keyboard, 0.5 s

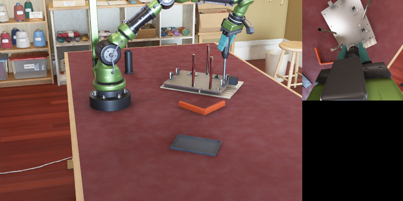R 306 419 1670, -28 92 27, 69 0 72, 37. Camera 617, 0 37 93, 100 1 0

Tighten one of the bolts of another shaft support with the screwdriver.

> a2 r13 w4 x16
